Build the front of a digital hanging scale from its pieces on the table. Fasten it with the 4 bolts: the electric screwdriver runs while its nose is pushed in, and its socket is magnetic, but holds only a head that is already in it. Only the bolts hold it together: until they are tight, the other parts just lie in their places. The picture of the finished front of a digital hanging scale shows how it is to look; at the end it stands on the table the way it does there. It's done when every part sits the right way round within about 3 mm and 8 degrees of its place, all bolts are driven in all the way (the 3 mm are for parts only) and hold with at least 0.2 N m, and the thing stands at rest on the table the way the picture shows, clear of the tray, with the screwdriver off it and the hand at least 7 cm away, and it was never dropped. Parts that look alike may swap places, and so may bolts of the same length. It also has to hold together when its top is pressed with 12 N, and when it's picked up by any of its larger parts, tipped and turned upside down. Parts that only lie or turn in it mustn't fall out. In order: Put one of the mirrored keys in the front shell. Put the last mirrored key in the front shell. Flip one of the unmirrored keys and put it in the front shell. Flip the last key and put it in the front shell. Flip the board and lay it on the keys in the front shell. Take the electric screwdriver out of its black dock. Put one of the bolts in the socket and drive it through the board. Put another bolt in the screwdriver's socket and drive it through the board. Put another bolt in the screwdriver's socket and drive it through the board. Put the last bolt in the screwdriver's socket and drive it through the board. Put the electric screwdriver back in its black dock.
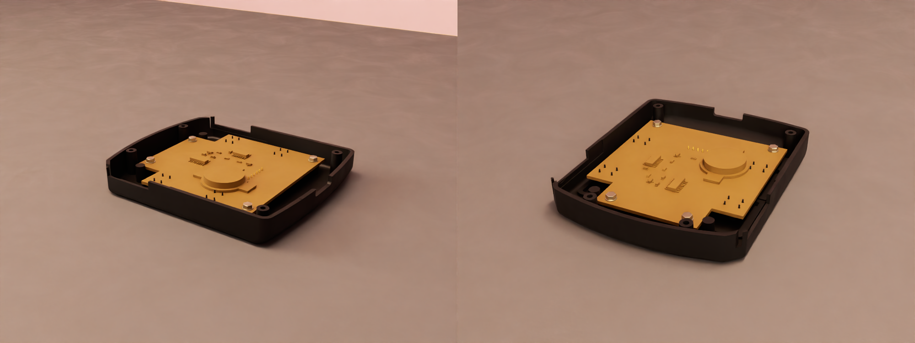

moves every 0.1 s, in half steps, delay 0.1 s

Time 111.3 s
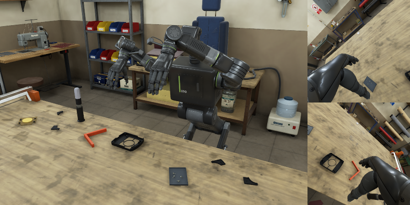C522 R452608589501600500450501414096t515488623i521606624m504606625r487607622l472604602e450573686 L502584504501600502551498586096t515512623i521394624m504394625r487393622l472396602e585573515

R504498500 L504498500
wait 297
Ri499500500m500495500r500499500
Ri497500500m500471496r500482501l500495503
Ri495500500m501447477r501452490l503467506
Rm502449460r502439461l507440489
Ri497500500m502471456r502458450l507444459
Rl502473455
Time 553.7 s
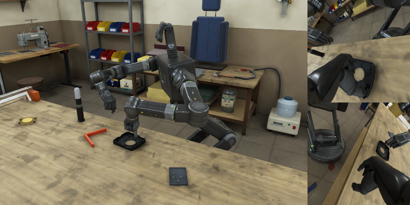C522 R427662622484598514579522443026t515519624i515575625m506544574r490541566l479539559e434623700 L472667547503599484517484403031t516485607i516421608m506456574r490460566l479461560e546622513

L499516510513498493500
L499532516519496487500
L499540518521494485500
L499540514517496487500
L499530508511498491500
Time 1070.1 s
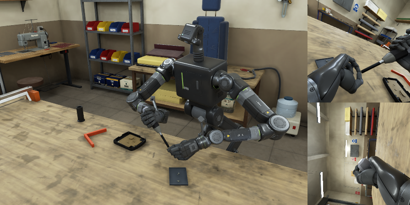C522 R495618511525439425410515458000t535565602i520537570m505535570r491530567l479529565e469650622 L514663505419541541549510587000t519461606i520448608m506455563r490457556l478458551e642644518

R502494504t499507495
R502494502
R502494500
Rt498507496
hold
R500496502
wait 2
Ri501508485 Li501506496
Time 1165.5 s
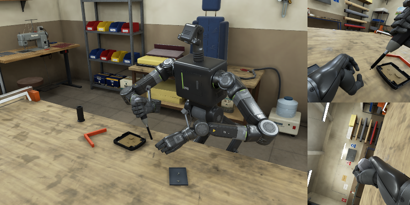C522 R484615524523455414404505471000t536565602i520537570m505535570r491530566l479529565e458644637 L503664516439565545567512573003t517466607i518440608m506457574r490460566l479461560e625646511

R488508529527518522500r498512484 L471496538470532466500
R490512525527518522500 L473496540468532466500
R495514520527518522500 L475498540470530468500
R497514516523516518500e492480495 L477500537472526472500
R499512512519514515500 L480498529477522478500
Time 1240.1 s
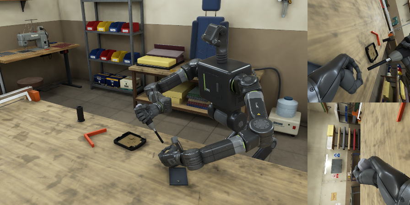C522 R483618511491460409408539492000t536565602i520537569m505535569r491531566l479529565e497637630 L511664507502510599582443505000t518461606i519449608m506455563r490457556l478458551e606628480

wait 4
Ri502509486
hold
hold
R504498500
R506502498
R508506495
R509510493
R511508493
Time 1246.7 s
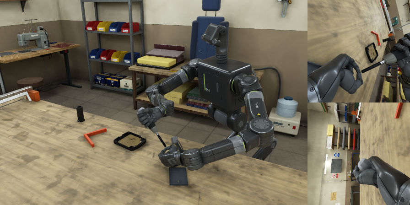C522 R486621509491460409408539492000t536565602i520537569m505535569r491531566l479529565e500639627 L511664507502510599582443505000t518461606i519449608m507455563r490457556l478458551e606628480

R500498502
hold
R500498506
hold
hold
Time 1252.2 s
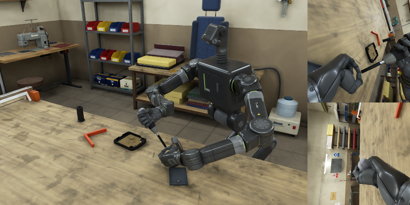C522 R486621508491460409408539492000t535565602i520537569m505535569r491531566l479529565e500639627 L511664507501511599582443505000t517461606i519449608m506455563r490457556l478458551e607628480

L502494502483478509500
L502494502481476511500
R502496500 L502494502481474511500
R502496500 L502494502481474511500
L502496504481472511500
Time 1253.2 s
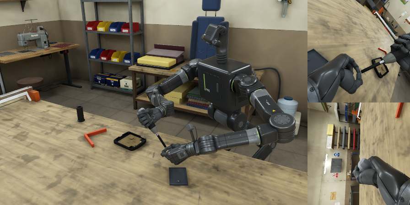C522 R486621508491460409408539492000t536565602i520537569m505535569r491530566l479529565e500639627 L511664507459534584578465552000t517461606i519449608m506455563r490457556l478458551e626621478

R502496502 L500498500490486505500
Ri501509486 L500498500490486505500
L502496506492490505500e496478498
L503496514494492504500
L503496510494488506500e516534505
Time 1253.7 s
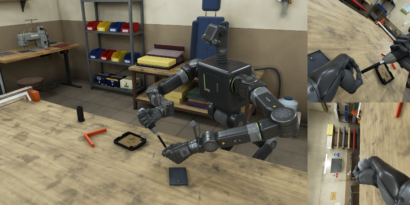C522 R486621508491460409408539492000t535565602i520537569m505535569r491531566l479529565e500639627 L511664506448539576573474563000t517461606i519449608m506455563r490457556l478458551e627615477

L502498504492486505500
L500494500489484507500
L500494502485480509500
R504496504 L504496504483476511500
L504498504481472513500
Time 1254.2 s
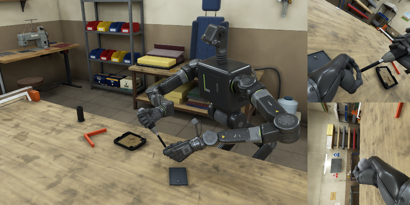C522 R486621508491460409408539492000t535565602i520537569m505535569r491531566l479529565e500640627 L511664507439541568568481571000t517461606i519449608m506455563r490457556l478458551e631624479

L502496504481472513500
L500496504481472513500
Rr498512485 L500496504481474511500t501495498
R502496500 L502498506483476511500
L502496506483478509500
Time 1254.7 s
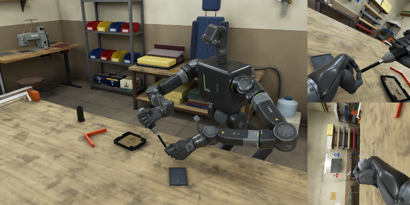C522 R486621508491460409408539492000t535565602i520537569m505535569r491530566l479529565e500640627 L511664507421543544549501587000t517461606i519449608m506455563r490457556l478458551e633637483

L502496506489484507500
L500498506
hold
R502498502 L498498504
hold
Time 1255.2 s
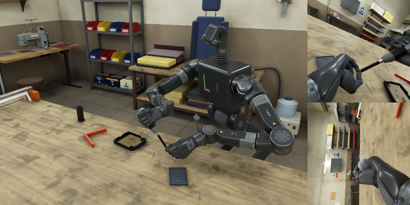C522 R486621508491460409408539492000t535565602i520537569m505535569r491530566l479529565e500639627 L511664507415542532539509591000t517461606i519449608m506455563r490457556l478458551e632643485

Ri502509486r499512485
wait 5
Lt502495498
hold
hold
hold
Rt498505496
hold
hold
hold
hold
Rt499505498
hold
hold
Rt498505497
hold
hold
Ri501509486
hold
Rr498512485
hold
hold
hold
Rl498511483
hold
hold
hold
hold
R502498506r499512485e502496502
R501498508
R501498508
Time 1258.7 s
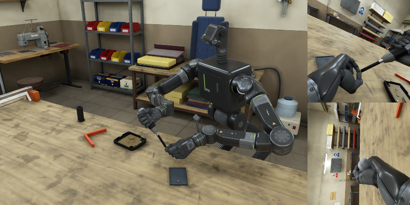C522 R486621508491460409408539492000t536565602i520537569m505535569r491530566l479529565e500639627 L511664507415542532540509591000t518461606i519449608m506455563r490457556l478458551e632643485

R500500504
L500496502
hold
hold
R504494504l499512482
R506494506i502509486
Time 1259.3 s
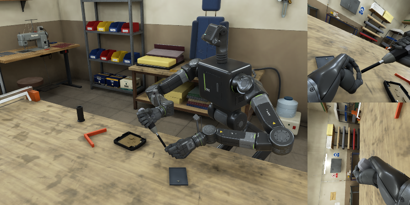C522 R486622509491460409408539492000t536565602i520537569m505535569r491531566l479529565e500639628 L511664507415542533540509591000t518461606i519449608m506455563r490457556l478458551e632642485

hold
R504494502
hold
R500496500
Rl498512482
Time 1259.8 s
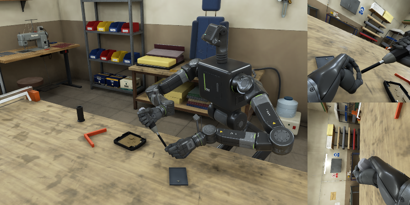C522 R486621509491460409408539492000t536565602i520537569m505535569r491531566l480529565e500639628 L511664507415542532540509591000t518461606i519449608m506455563r490457556l478458551e632642485

R498498502
hold
hold
hold
hold
hold
hold
hold
Ri501509486
hold
hold
hold
Rm499508488
hold
hold
hold
Rm500508488r498512485
hold
hold
hold
Ri502509486
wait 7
Rt498504498
hold
Rm500508488
Rr499512485
hold
Rt498505497
Rl498511483
hold
hold
hold
Ri501509486
hold
hold
hold
hold
Le503518508
Le509536521
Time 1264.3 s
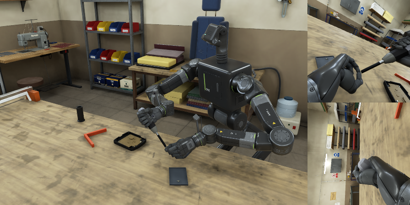C522 R486621509491460409408539492000t536565602i520537569m505535569r491531566l479529565e500639628 L511664507415542532540509591000t518461606i519449608m506455563r490457556l478458551e632642485

Le512550529
Le512552535
Rl499512482 Le511556539
Le509556543
Rt498505496i502509486 Le507558547
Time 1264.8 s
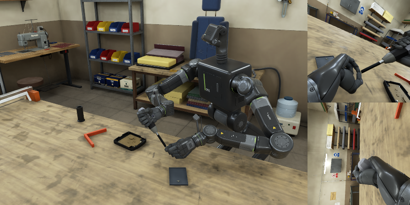C522 R486621509491460409408539492000t536565602i520537569m505535569r491531566l479529565e499639628 L511664507415542533540509591000t518461606i519449608m506455563r490457556l478458551e635653492

Le505558550
Le500558556
Le498558558
Le494556562
Rl498512482 L500496504500502498500e493544550
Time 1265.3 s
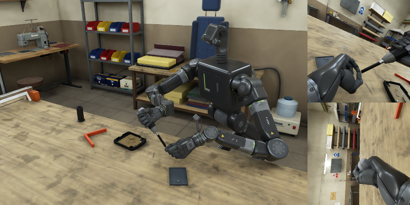C522 R486621509491460409408539492000t535566601i520537569m505535569r491531566l480529565e500639628 L511664507415542533540509591000t518461606i519449608m506455563r490457556l478458551e636666504

R504496500t498504498 L500496504506510496500
L498498504511518493500
R502498500 L498496502515522491500
L498494500517524489500
R502498502 L500494502517526489500
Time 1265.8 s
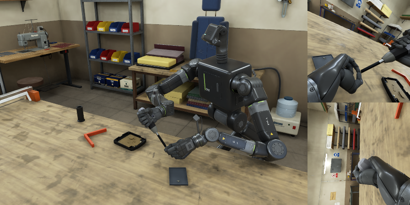C522 R486621509491460409408539492000t535565601i520537569m505535569r491531566l479529565e500639627 L511664507421543543548502587000t518461606i519449608m506455563r490457556l478458551e636666504

L500494502517526489500
R504498502 L498496502519528489500
R504498502 L498496500521528487500
L498496498521528485500
R502498502 L498496498521528485500
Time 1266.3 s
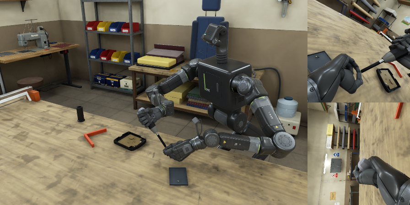C522 R486621509491460409408539492000t535565601i520537569m505535569r491531566l479529565e500639627 L511664507436541565566485574000t518461606i519449608m506455563r490457556l478458551e635649490

R502498504 L496496498521530487500
Ri501509486 L496498500521530487500t501495497
R504498504t498504498 L498496504521530487500
R504496504 L500498504521530487500
L500496504521532487500
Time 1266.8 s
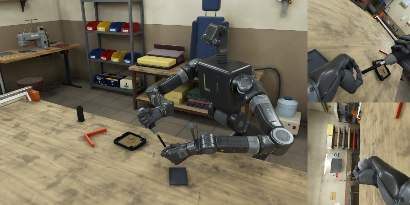C522 R486622509491460409408539492000t535565601i520537569m505535569r491531566l479529565e500639628 L511665507458534584578466553000t518461607i519449608m506455563r490457556l478458551e629643485

L500496504521530487500
Rr498512486 L500496504519528487500
L500498504519528487500t500494497
R504496500t499505498 L500498506517528489500
L500498506517526489500
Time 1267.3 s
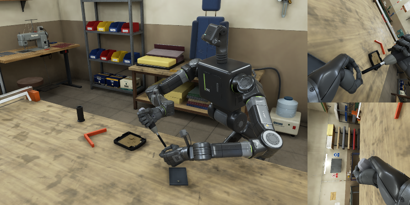C522 R486621509491460409408539492000t535565602i520537569m505535569r491531566l479529565e500639628 L511664507483522596583451526000t518460606i519450607m507455563r490457556l478458551e617646487

L499498508517524489500
L499496508515520491500
hold
R500496502t498505496
L502498504
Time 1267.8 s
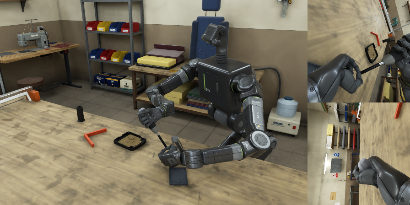C522 R486622509491460409408539492000t536565603i520537569m505535569r491531566l479529565e500640627 L511664507501511599582443505000t518460606i519450607m507455563r490457556l478458551e606647488

Rr499512485
Lt500497499i500503499m500500501r500500501
Lt500497498m500500502r500501502l500501501
Lt501496498i501504498
Ri502509486 Lt501495497
Lt501494497i501505497m500500499r500499499
Ll500499499
hold
Rl498511483 Lm500500499
Lr500500499
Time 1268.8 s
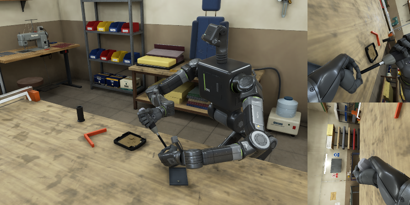C522 R486622509491460409408539492000t536565602i520537569m505535569r491531566l479529565e500640627 L511664508501511599582443505000t518460606i519450607m507455563r490457556l478458551e606647488

hold
hold
hold
hold
hold
hold
hold
hold
hold
hold
hold
Rl499512482
hold
hold
hold
hold
hold
hold
Rl498511482
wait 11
Rl499512482
Ri501509487
Lt501496498i501504498
Rt498505497 Lt500497498i500503498
Lt500497499i500502499m500500501r500500501l501501501
Lt500498499m500500503r500501502l501501502
Li500501499m500501504r500501503l501501503
Rl498512482 Lt500499499m500501504r500501503l501501503
Li500501500m500500503r500501503
Lm500500503l500501502
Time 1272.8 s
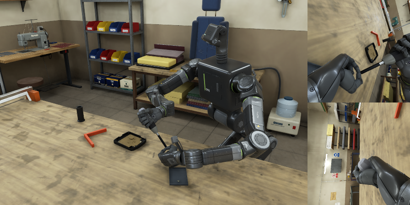C522 R486622509491460409408539492000t535565602i520537570m505535569r491531566l479529565e500640627 L511664508501511599582443505000t517460606i519449607m507456567r490458559l479460554e606647488

Lr500500502
Lt500499500m500500502r500500502l500500502
Ri502509486
hold
R500492506 Lm500500501
R495488508 Lr500500501
R491482509
R489478509
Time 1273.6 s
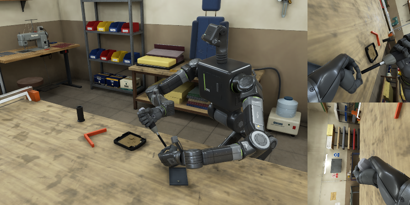C522 R486621509491460409408539492000t535565602i520537569m505535569r491531566l479529565e500639628 L511664508501511599582443505000t517460607i519449608m507457571r490459563l479460557e606647488

R487476509r498512484
R489480509
R494486506
Re496492500
hold
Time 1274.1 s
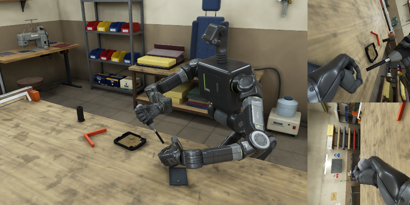C522 R483617511491460409408539492000t535565602i520537569m505535569r491530566l479529565e498637629 L511664508501511599582443505000t517460607i519449608m507457571r490459564l479460557e606647488

hold
hold
R502496504
Rr499512485
Ri501509486
hold
Rt499505497
hold
Rm500508489
hold
hold
hold
hold
hold
Ri502509486
hold
hold
hold
Rt498505497
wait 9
Rm499508488
hold
hold
Rm500508488
hold
hold
hold
Ri501509486
hold
hold
hold
hold
hold
hold
hold
hold
Rr498512486
Rt498505498
Rl498511483
hold
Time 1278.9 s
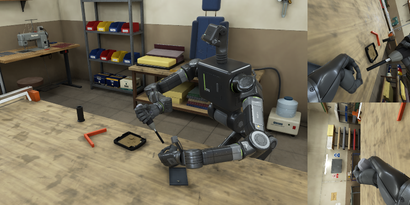C522 R483617511491460409408539492000t536565602i520537569m505535569r491531566l479529565e498637629 L511664508501511599582443505000t517460607i519449608m507457571r490459564l479460557e606647488

Rm500508488
hold
hold
Rt498506496
Ri502508485r499512485
hold
hold
hold
hold
Rl499512482
hold
hold
hold
hold
hold
hold
hold
Rl498511482
hold
hold
Rt498506496
hold
hold
hold
hold
hold
Rt498505496i501509486
hold
hold
Rl499512482
hold
hold
hold
Rt498504498
Ri502509486
hold
hold
hold
Rl498512482
hold
hold
hold
hold
hold
Rt499504498
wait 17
Ri501509486
hold
hold
Rt498505498
hold
hold
hold
Rt498505496
hold
hold
hold
hold
Ri502509486
hold
Rr498512484
hold
hold
hold
hold
Rr499512485
hold
hold
hold
hold
hold
hold
hold
Rt498504498
hold
hold
hold
hold
hold
hold
hold
hold
hold
hold
Rt499505497
hold
hold
Ri501509486
hold
hold
hold
hold
hold
hold
hold
Rt498505497
hold
hold
Rm500508487
hold
Ri502509486
hold
hold
Rr498512486
Rm500508488
hold
hold
hold
hold
hold
Rr499512485
hold
hold
hold
hold
hold
hold
Ri501509486
hold
hold
hold
hold
Rm499508488
hold
Rl498511483
hold
hold
Ri502509486
hold
Rt498505497
Rm500508489
hold
hold
hold
Rl499512482
hold
hold
hold
hold
hold
hold
hold
Rm500508488
hold
Rl498511482
hold
hold
hold
hold
hold
hold
Ri501509486
hold
hold
hold
hold
hold
hold
Rl499512482
hold
hold
hold
hold
hold
hold
Ri502509486
hold
hold
hold
hold
Rl498512483
hold
hold
hold
hold
hold
hold
hold
hold
hold
hold
hold
hold
Rl498511482
hold
hold
hold
hold
hold
hold
hold
hold
Rl499512482
hold
hold
hold
hold
hold
hold
hold
hold
hold
Rl498511482
hold
hold
hold
hold
hold
R500496504 Li500500499m499500501
R493494512500498502500 L500498502496502504500t501501500i500498500l500501501
R485490521500498504500 L500498502489502509500t500504500i499493500m500500502r500500502l500500501
R473486536497494508500 L500498502481502519500t500506500i499491500m500500502l500500502
R465482550497492510500r498512485e478490559 L500498502472502526500m500500502
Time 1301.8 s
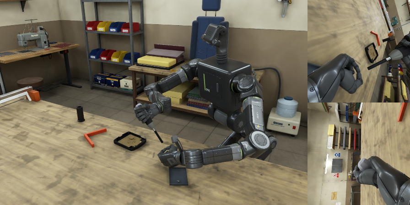C522 R482617512492459409408538491000t536565602i520537569m505535569r491531566l479529565e497637631 L511664508502513599584445506000t518461607i519447608m506457572r490459564l478461558e606647488

R451480567497490514500i501509487l499512482 L500496502462504531500r500501501
R445478578499488518500 L498496502454506533500e523488490
R448478587501486520500 L500496502450506533500
R458476589503484522500e485482601 L498498506448506531500
R468476594504484524500 L498498506444504526500
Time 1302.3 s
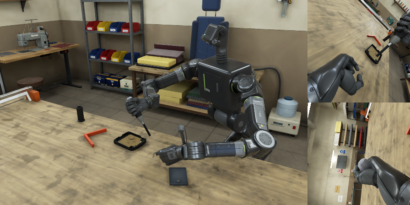C522 R472614525503457410405528484000t535565602i520537569m505535569r491531566l479529565e492635650 L510665507499540592593468515003t517466607i518440607m506457574r490460566l478460559e611645487

R473482596508484525500 L497498508443504520500
R481488601512484525500 L497496508441504516500
R489490603514484523500r499512485 L497498510441506510500
R499494604516484523500l498511482 L497498510439506506500
R505500605520484523500i502509486 L497500508438506500500
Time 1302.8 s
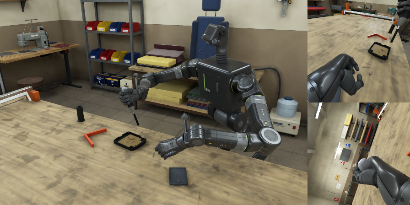C522 R466610550524467409405510471000t535565602i520537569m505535569r491531566l479529565e492631675 L509666508492579561598496519003t517466607i518440607m506457574r490460566l478460559e615641484

R509502603524484524500 L497500508440506496500
R511504599525486522500 L497502510442506492500
R512508589525488518500 L497502508449504490500
R513510573521490513500 L497500508457504491500
R511506551517492509500 L498500504468502492500
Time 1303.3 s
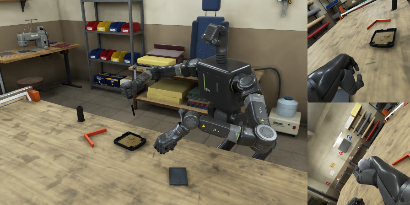C522 R468612574539489408408500461000t535565602i520537569m505535569r491531566l479529564e500625699 L508667508497599517599500514003t517466607i518440607m506457574r490460566l478460559e609637483

R510502531512494507500 L500500502478502495500
R507498515l499512482
hold
hold
L502498500500500500500
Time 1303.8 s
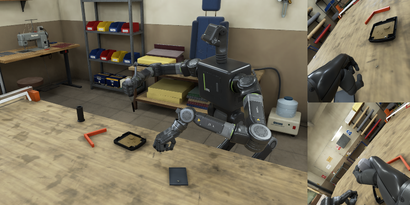C522 R470614582542498409409499458000t535565602i520537569m505535569r491531566l479529565e504622705 L508667508501600501599499513003t517466607i518440607m506457574r490460566l478460559e605637484

R500496500502500502500
hold
R502496500
hold
hold
hold
Rl498511482
Ri501509486
hold
hold
hold
hold
hold
hold
hold
hold
Ri502509486
Rl499512482
hold
hold
hold
hold
hold
hold
hold
hold
hold
hold
Rl498511482
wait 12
Rl499512482
hold
hold
hold
hold
hold
hold
hold
hold
Rm500508489
hold
Rl498512483
hold
Rt499504497
hold
hold
Rt498504498
hold
hold
hold
hold
hold
hold
hold
Ri501509485
hold
hold
hold
Rl498511482
hold
hold
hold
hold
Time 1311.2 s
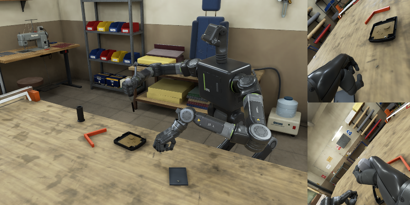C522 R469614582542499409409498458000t536565602i520537569m506535569r491531566l479529565e504622705 L508667508501600501599499513003t517466607i518440607m506457574r490460566l478460559e605637484

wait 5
Rl499512482
Ri502509486
hold
Rm500508488
hold
hold
hold
L498496504
L489494509500504500500
L475494516500508498500
L456494525500514498500
L440496534500518498500
L423496543498524498500
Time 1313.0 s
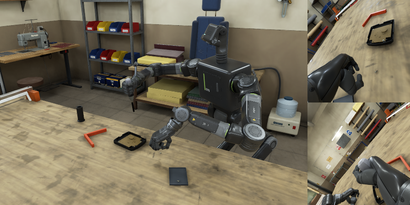C522 R469614582542499409409498458000t536565602i520537569m506535569r491531566l479529565e504622705 L502667512503600501600497507003t517466607i518440607m506457574r490460566l478460559e599637485

L417498546498526498500
L421500545500524500500
Rl498511483 L433502538500520500500
Rm499508489 L456502527500514500500
L473500518500510500500
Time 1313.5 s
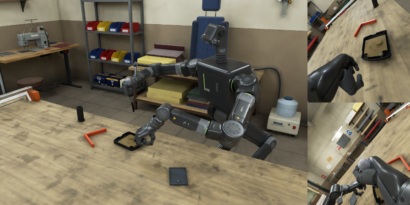C522 R469614582542499409409498458000t536565602i520537569m506535569r491531566l479529565e504622705 L483667522505600500599495488003t517466607i518440607m506457574r490460566l478460559e580637494

L489500507
hold
Ri501509486
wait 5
Rm500508488l499512482
B500499501
